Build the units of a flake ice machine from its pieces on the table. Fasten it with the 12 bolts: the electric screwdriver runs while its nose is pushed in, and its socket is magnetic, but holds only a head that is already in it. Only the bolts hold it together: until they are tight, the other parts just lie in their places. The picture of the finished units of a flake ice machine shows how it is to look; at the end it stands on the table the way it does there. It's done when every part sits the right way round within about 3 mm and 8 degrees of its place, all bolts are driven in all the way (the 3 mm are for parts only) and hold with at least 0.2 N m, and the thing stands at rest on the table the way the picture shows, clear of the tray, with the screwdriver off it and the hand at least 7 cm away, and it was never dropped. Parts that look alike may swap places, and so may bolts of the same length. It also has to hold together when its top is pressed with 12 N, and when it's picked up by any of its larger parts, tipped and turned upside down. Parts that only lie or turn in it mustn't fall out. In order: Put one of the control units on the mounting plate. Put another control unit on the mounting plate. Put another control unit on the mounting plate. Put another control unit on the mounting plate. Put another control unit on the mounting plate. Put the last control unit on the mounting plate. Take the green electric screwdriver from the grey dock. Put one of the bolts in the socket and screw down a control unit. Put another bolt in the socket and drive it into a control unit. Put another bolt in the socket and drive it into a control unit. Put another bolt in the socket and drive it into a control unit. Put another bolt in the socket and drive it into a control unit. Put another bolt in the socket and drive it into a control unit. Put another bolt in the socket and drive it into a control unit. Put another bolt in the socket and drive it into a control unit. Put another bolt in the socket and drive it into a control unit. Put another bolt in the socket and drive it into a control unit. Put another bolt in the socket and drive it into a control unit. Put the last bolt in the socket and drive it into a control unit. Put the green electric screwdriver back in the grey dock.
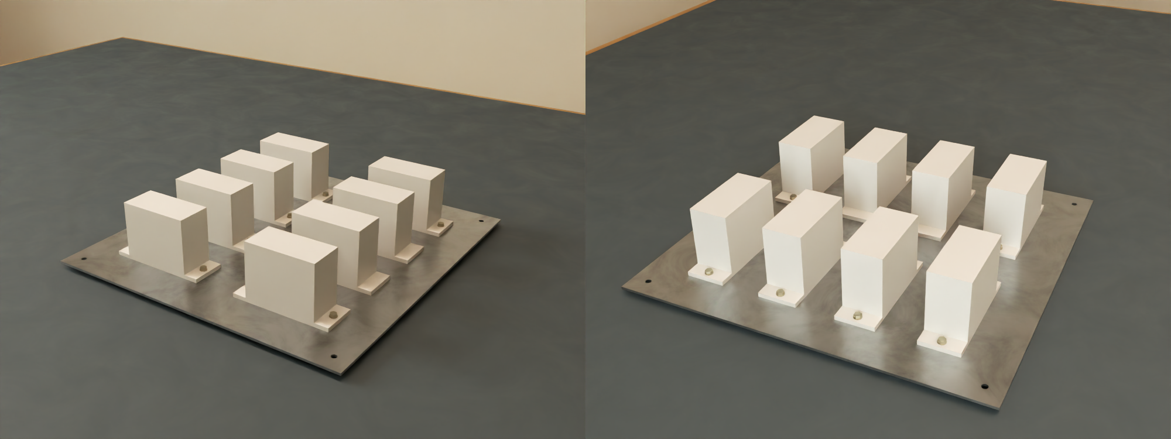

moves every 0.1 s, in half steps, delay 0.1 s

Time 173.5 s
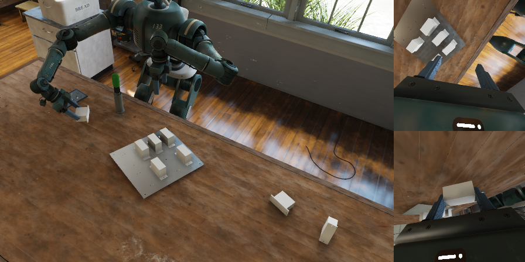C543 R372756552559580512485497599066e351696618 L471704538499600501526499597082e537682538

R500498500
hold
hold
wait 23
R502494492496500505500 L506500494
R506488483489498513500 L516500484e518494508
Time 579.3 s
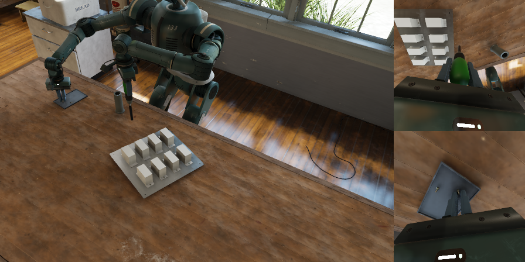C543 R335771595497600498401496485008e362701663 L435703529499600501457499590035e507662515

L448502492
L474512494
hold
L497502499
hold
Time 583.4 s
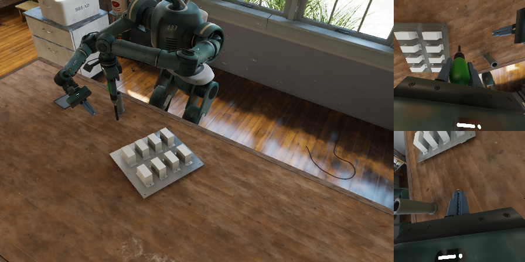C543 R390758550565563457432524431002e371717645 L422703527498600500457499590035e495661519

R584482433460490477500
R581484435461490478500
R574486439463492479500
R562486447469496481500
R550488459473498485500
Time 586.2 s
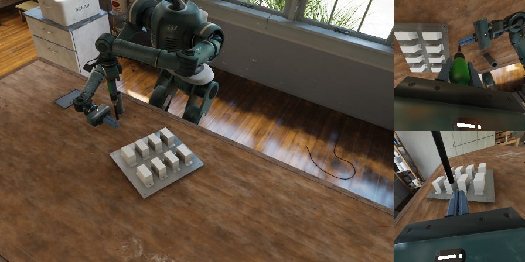C543 R421751524583513446446502416002e393729625 L422703527498600501457499590035e495662519

L495516491
L494516494
R500498500 L496512497
L499508498
L500508500
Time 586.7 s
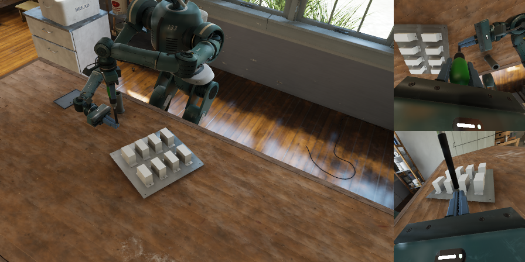C543 R421751524583513446446502416002e393729625 L421707526498600501457499590035e495663519

L500508500
L500510500
L500512500
L500514500
L500514500
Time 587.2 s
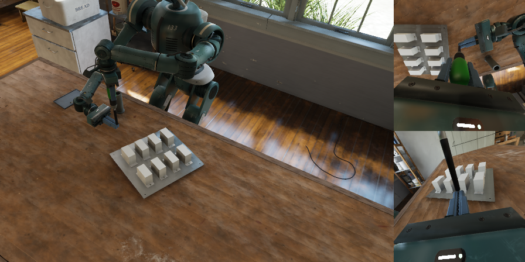C543 R421752524583514446445502416002e393729625 L421709526498600501457499590035e495664519

hold
hold
hold
L503504501
L501498502
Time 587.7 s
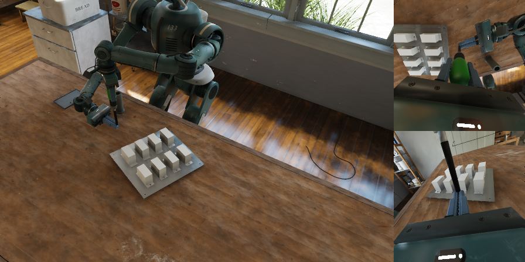C543 R421752524583514446445502416001e393729625 L421710526498600501457499590035e495665519

L500498500
L500498500
Le504494500
hold
hold
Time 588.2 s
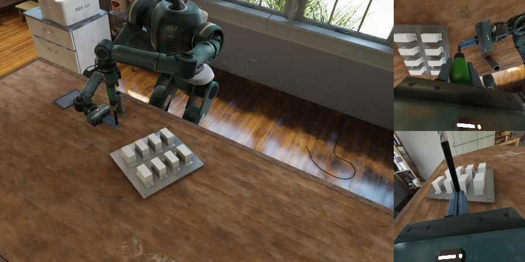C543 R421751524583513446445502416002e393729625 L421708526498600500457499590035e495664519

hold
hold
hold
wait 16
R500500500500500500515
R500500500500500500507
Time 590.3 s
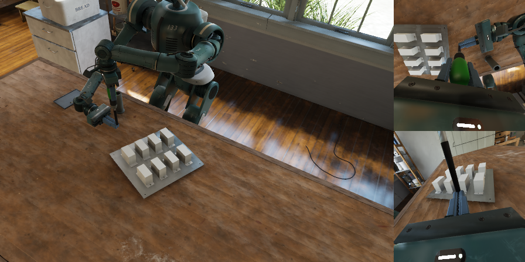C543 R421751524583513446445502416002e393729625 L421709526498600501457499590035e495663519

hold
hold
hold
R494498506 L500492500
R485496510 L502484499
R469498522508502502500 L512482480
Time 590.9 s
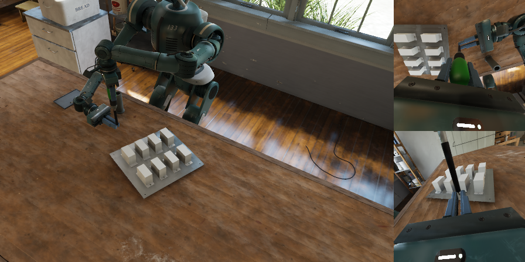C543 R420751525583513446446502416007e392729625 L422709526498600501457499590035e495663519

R453502535520502503493 L528488455
R438508553541508507500 L542498431
R429512569561514512500 L550506420
R423514579571520513500 L552510416
R421516580576526513500 L553512414
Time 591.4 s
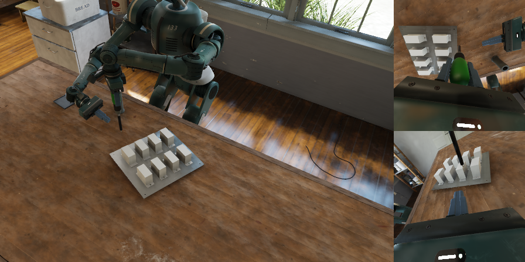C543 R407752536579532448440521423000e381725636 L429707513498600501457498590035e503664516

R420518578575532516500 L553512414
R418516579571536518500 L552512416
R417514582566542521500 L545518429
R417512582565546523500 L534526442
R418510579561550523500 L523538462
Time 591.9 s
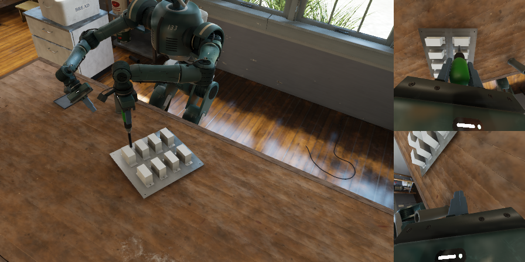C543 R386756558556573461418547469000e367711652 L442711491498600501457498590035e512667513

R416510580556554526500 L513546479
R416510580551556531500 L505548493
R416508580546558534500 L502544499
R418510579540560535500 L500532500
R422512578535558535500 L500520500
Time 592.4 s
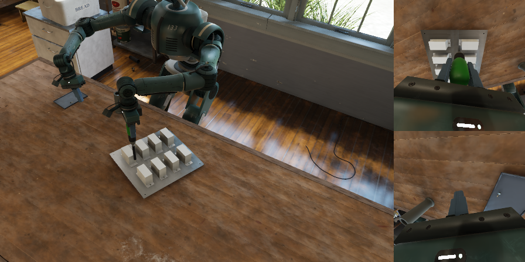C543 R364758580520597484409524533000e362699662 L446723486498600501457499590035e515673513

R441520558524544528500e496484514 L498508501
R465532535514528517500
R484536516508512510500
R494530506 L500498500
R498516501
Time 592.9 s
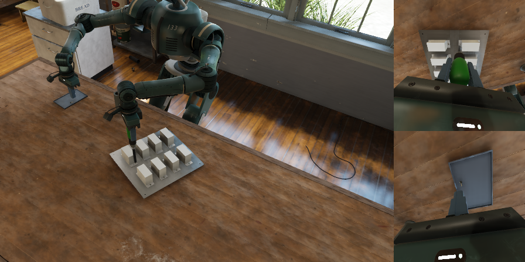C543 R351764593497600501424497564000e361697665 L446726486498600501457499590035e515674512

R500506500
hold
hold
R500500500
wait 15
R499502498
R494504494
R490506490500498500500
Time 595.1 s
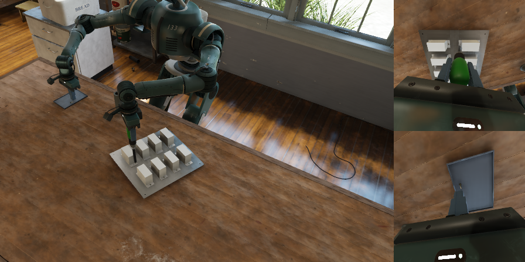C543 R351766593496600501423496564000e361697665 L446726486498600501457499590035e515674512

R488510486500496500500
R491512489
R495512496500498500500
R497508499
hold
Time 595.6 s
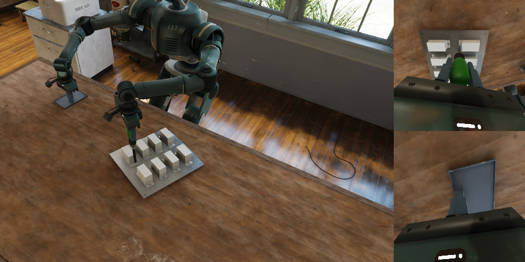C543 R349769590497600501422496563000e362699662 L446726486498600501457499590035e515674512

hold
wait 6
R500502500
R501504502
R503506501
R500504500
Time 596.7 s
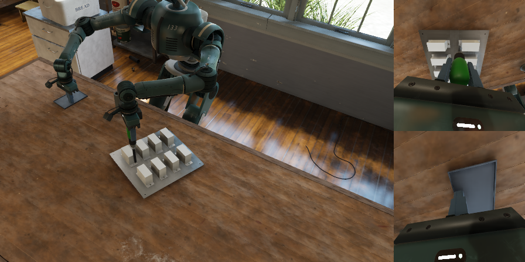C543 R349770590496600501422496563000e362699662 L446726486498600501457499590035e515674512

R500500500
hold
hold
hold
hold
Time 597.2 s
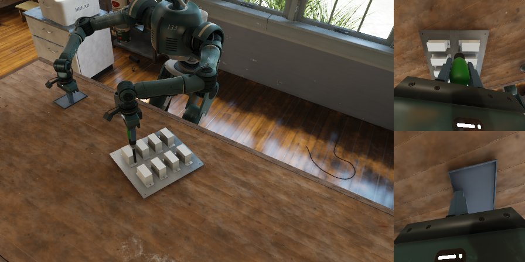C543 R349770590496600501422496563000e362699662 L446726486498600501457499590035e515674512

hold
hold
hold
R500502500 L497498499
R500504500 L495498498
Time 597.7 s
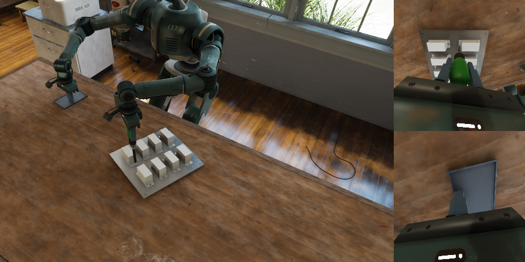C543 R349770590496600501422496563000e362699662 L446726486498600501457499590035e515674512

L492502498
R497506504 L490504499
R494506506
R490506510 L497500499
R488506511500500500500 L498504501
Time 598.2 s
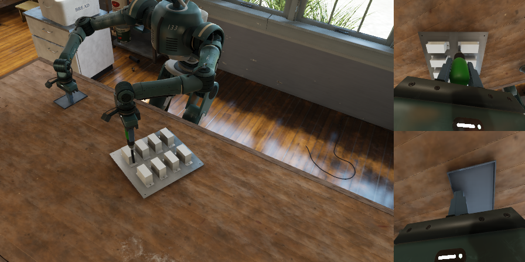C543 R348770591496600501422496563000e362699662 L444727485498600501457499590035e513674513

R486506512 L498506501
R488506511 L498506501
R488506511 L500504500
R490506510 L500502500
R493506508 L500500500
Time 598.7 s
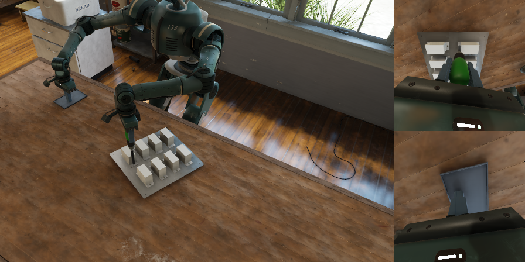C543 R345770593496600501422496562000e361699664 L444728485498600501457499590035e513675513

R496502505
R497498504
R498490501
R500484500
R501482497
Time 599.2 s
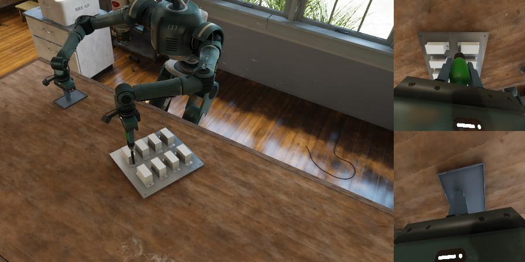C543 R344769594496600501422496562000e361698664 L444729485498600501457499590035e513675513

R500486500
hold
hold
hold
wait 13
R500498500500500500514
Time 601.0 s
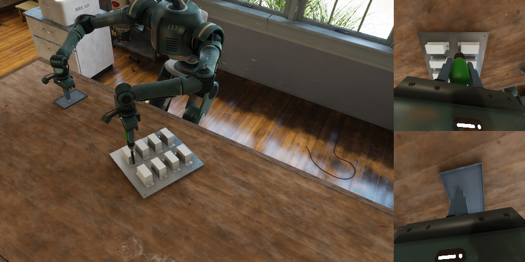C543 R344766594496600501422496563000e361697665 L444729485498600501457499590035e513675513

R510484506500500500509 L500500500
R519472510
R516488509 L500502500
R507518505 L500504500
R502530504 L500508500
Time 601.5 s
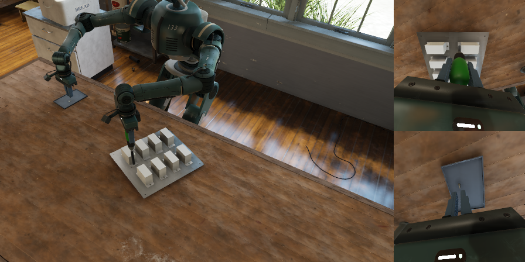C543 R347764595496600501422496563008e361696667 L444729485498600501457499590035e513675513

R501526502 L500512500
L500514500
L500512500
R499500498 L500512500
hold
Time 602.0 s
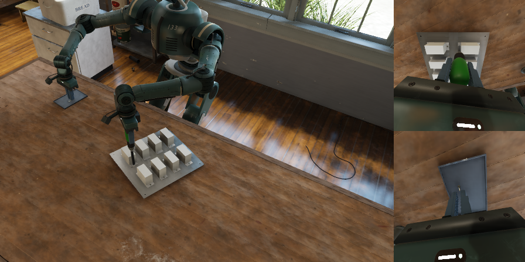C543 R347768596496600501422496563008e361698667 L444730485498600500457499590035e512676513

hold
hold
hold
hold
L500512500
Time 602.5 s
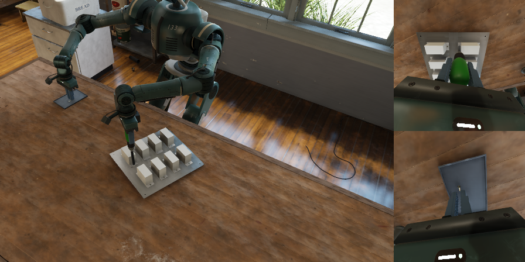C543 R347768596496600501422496563008e361698667 L444730485498600501457499590035e512676513

hold
hold
hold
hold
hold
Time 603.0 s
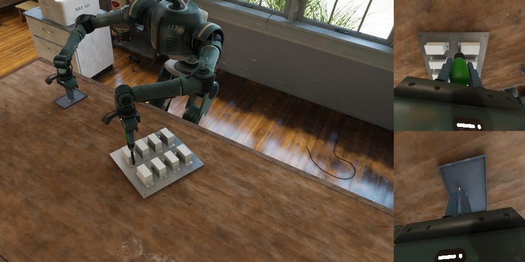C543 R347768596496600501422496562008e361698667 L444730485498600501457499590035e512676513

hold
hold
hold
L500512500
hold
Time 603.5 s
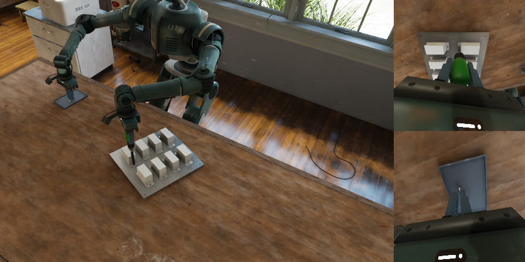C543 R347768596496600501422496563008e361698667 L444730485498600501457499590035e512676513

hold
hold
hold
hold
L500512500
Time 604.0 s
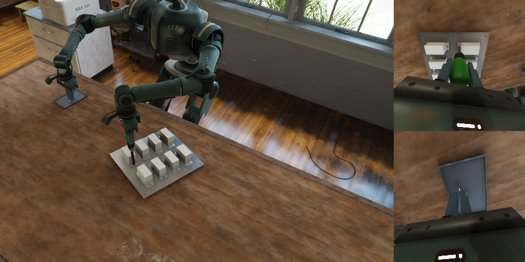C543 R347768596496600501422496563008e361698667 L444730485498600501457499590035e512676513

hold
hold
hold
hold
hold
